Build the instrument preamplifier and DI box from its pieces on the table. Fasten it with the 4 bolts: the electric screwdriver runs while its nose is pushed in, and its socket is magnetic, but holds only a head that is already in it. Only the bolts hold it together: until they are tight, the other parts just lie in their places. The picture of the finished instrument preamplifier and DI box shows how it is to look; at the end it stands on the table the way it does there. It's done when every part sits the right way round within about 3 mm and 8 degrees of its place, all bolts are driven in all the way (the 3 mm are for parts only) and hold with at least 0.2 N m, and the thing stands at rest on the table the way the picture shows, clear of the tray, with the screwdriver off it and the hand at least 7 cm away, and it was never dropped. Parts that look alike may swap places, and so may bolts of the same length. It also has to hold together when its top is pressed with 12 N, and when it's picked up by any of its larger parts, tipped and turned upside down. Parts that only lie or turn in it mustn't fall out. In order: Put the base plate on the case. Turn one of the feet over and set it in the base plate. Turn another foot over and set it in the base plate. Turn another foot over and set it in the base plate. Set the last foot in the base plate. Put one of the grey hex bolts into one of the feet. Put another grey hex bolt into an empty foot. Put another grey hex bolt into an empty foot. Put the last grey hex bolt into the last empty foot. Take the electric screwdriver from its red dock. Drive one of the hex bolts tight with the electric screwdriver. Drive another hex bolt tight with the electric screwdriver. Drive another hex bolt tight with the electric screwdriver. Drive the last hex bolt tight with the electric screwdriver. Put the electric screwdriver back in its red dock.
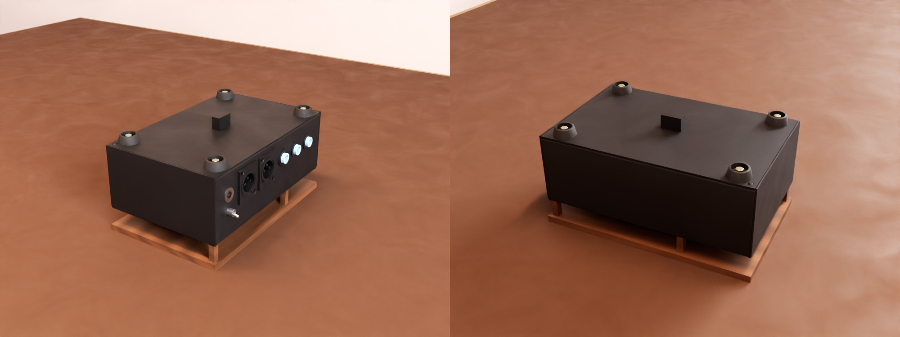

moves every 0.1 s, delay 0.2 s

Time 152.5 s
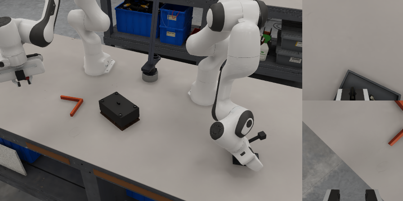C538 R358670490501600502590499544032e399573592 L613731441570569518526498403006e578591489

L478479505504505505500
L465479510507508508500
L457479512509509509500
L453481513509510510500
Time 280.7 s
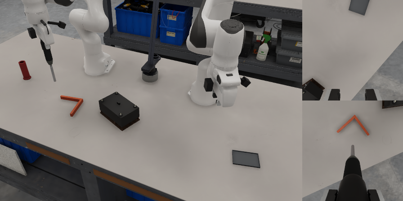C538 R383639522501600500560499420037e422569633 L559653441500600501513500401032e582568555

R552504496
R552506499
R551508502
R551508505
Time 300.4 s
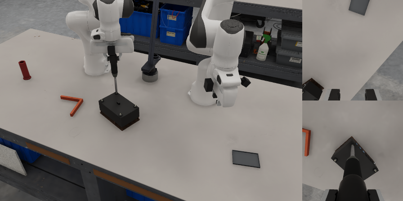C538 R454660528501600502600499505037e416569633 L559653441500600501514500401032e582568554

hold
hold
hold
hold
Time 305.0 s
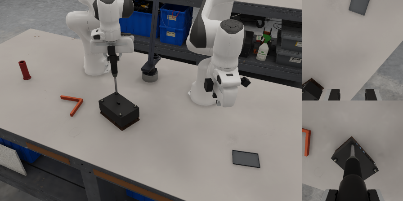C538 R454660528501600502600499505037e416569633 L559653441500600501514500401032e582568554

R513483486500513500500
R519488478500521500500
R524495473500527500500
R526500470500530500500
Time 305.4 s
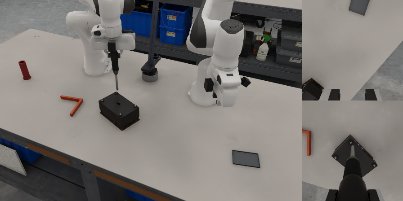C538 R456654526501600502600499496037e416568632 L559653441500600501514500401032e582568554

R527499469499530500500
R526499471499529500500
R526499473499528500500
R521499477499523500500
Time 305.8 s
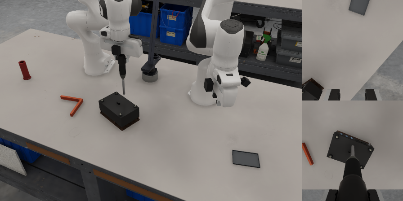C538 R467653514501600502589500454037e419568617 L559653441500600500514500401032e582568555

R516499483499516499500
R510499489499511499500
R507499493499508500500
R505499495500505500500
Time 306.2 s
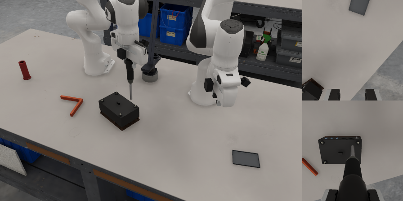C538 R476653504502600501568499427037e419569603 L559653441500600500514500401032e582568554

R504499496500503500500
hold
hold
R500499500
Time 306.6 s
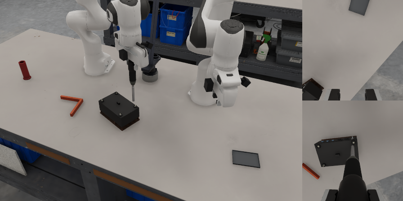C538 R479653501502600500561499421037e420570600 L559653441500600500514500401032e582568554

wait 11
R500500500
R503503501
R505507503
R504509503
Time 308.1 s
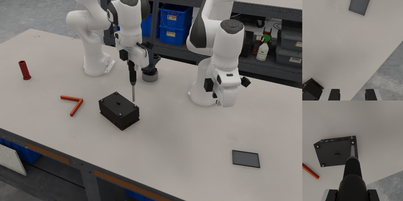C538 R479654501502600500561499421037e420570600 L559653441500600501514500401032e582568554

R501509501
R500509500
R500508500
R500506500
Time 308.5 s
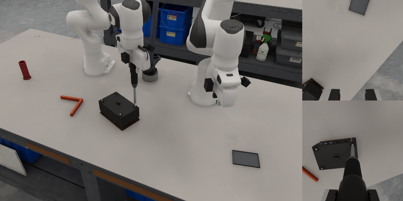C538 R480658502502600500561499421037e420570599 L559653441500600501514500401032e582568554

R500504500
R500502500
R500501500
R500501500500501500500
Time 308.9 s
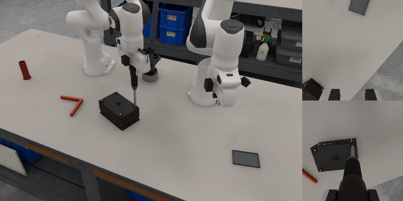C538 R480660502502600500561499421037e420571597 L559653441500600501514500401032e582568554

R501500500500500500500
R501500501500493500500
R502500501500485500500
R501500501500482500500
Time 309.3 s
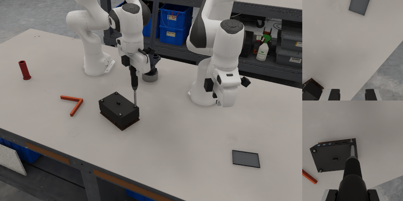C538 R481661502502600500561499421037e420571597 L559653441500600501514500401032e582568554

R500500500501482499500
R499500500501482499500
R499500500501482499500
R500500501500482500500
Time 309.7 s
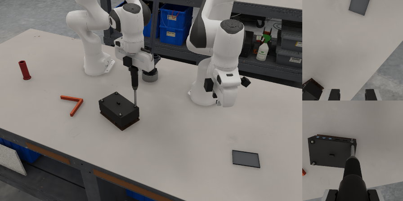C538 R481661502502600500580499440037e420571597 L559653441500600501514500401032e582568554

R500500500500482500500
R500500500500482500500
R499500500500482499500
R500500500500482499500
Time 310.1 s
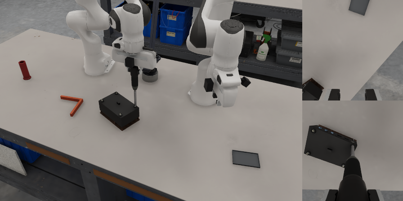C538 R480661502501600501594499465037e420571597 L559653441500600501514500401032e582568554

R500500500500482500500
R500500500500481500500
R498500500500482500500
R498500500500489500500
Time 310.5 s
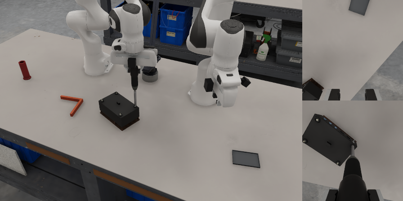C538 R480661502501600502600499492037e420571597 L559653441500600501514500401032e582568554

R498500500
hold
R498500500
R499502500
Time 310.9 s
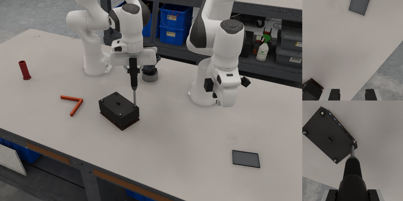C538 R479661502501600501600499506037e420571597 L559653441500600501514500401032e582568554

R499504501
R500505501
R500504501
R501504500
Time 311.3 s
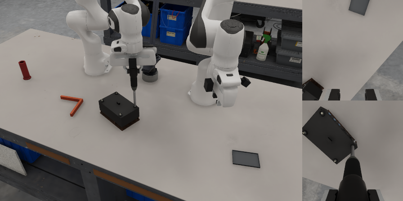C538 R479661502502600501600498505037e420571598 L559653441500600501514500401032e582568554

R501505501
R501505501
R501505501
hold
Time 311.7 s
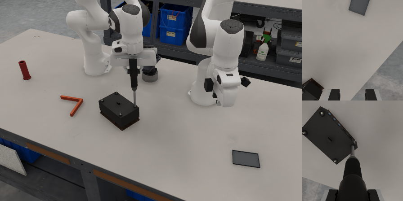C538 R479662502501600501600499505037e420571597 L559653441500600501514500401032e582568554

hold
hold
R499504501
hold
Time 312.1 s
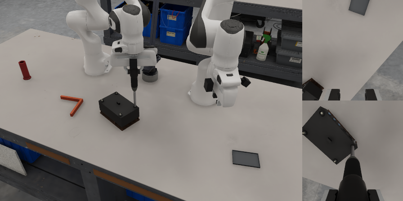C538 R479662502501600501600499505037e420571597 L559653441500600501514500401032e582568554

hold
hold
R499505500
hold
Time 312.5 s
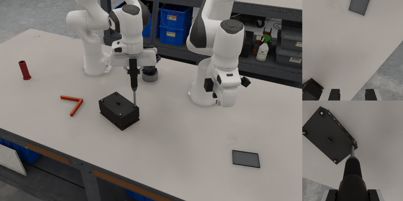C538 R479662502501600501600499505037e420571597 L559653441500600501514500401032e582568554

hold
R500504501
hold
hold
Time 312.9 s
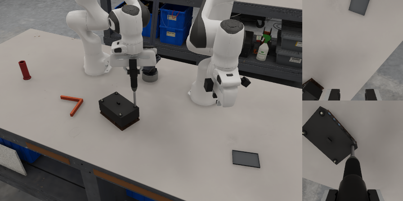C538 R479662502501600502600499505037e420571597 L559653441500600501514500401032e582568554

hold
hold
hold
hold
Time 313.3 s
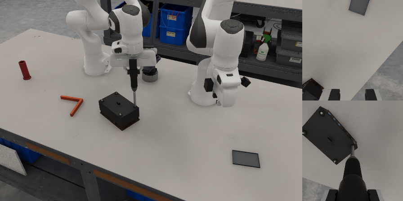C538 R479662502501600502600499505037e420571597 L559653441500600501514500401032e582568554

hold
hold
hold
hold
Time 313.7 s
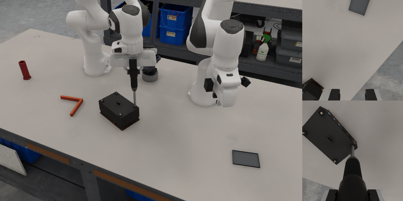C538 R479662502501600502600499505037e420571597 L559653441500600501514500401032e582568554

R500504501
R500505501
hold
hold
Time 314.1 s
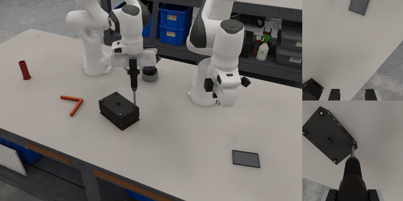C538 R479663502501600501600499505037e420571597 L559653441500600501514500401032e582568554

hold
hold
hold
hold
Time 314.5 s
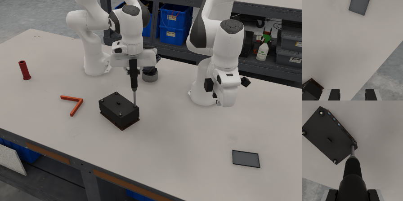C538 R479663502501600501600499505037e420571597 L559653441500600501514500401032e582568554

hold
R499504500
R499505500
hold
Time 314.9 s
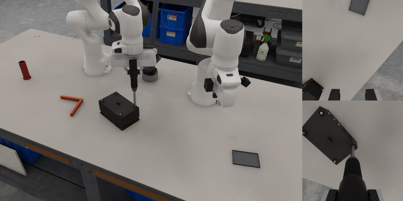C538 R479663502501600501600499505037e420571597 L559653441500600501514500401032e582568554

hold
hold
hold
R500504501500500500500
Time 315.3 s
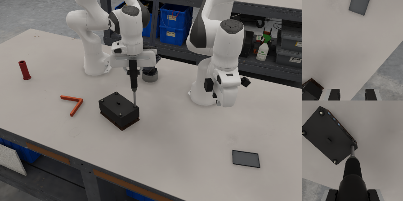C538 R479663502501600502600499505037e420571597 L559653441500600501514500401032e582568554

hold
R500504501
hold
hold
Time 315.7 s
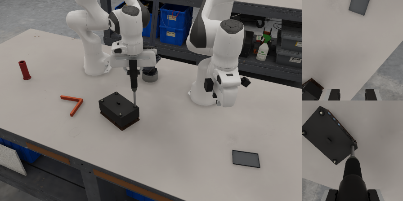C538 R479663502501600501600499506037e420571597 L559653441500600501514500401032e582568554

R500504500
hold
hold
hold
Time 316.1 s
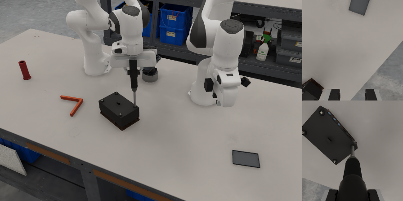C538 R479663502501600502600499506037e420571597 L559653441500600501514500401032e582568554

hold
hold
hold
hold
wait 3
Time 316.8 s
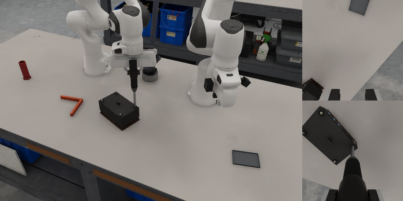C538 R479663502501600502600499505037e420571596 L559653441500600501514500401032e582568554

hold
hold
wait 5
R503503499501500501500
R507500498502499504500
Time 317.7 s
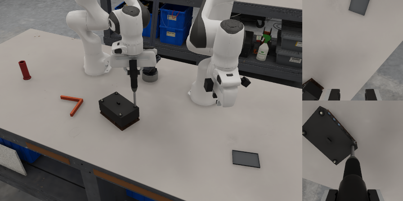C538 R479663502501600502600499505037e420571596 L559653441500600501514500401032e582568554

R507500503498499504500
R504500512493500502500
R495499512493500497500
R486500506497499491500
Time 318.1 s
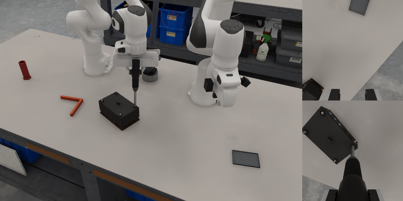C538 R481663503497600500600503506037e420572595 L559653441500600501514500401032e582568554

R483502494504500489500
R489506486509500493500
R500506482511500500500
R509505484510500506500 L500500500
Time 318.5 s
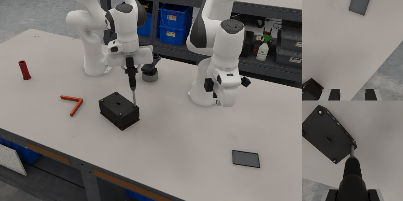C538 R476663503508600499599492507037e420569603 L559653441500600501514500401032e582568554

R517502492504501510500
R518499503497501510500
R512500513491500507500 L500500500
R504505519488499502500
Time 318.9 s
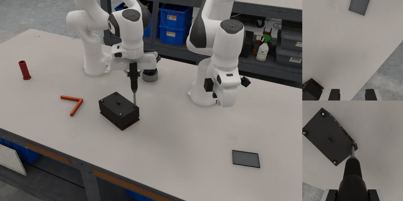C538 R480663499498600510600501506037e419574589 L559653441500600500514500401032e582568555

R492507516490500495500
R484505510495500490500
R482501498502501489500
R486498489508501492500
